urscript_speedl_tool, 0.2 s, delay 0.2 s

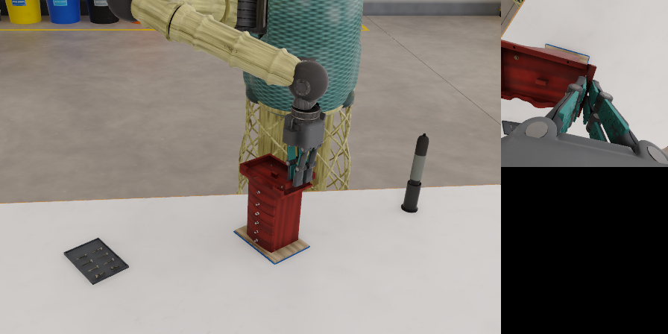R 133 626 1093, 0 100 0, 60 0 -80, 8. Base. Camera 854, 1 49 87, 100 -3 0

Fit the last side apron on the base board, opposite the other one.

speedl(in_tool([0.003, -0.001, 0.006, 0.00, 0.00, 0.00]), a=5)
rq_move(255)
set_base([0.000, 0.000, 0.00])
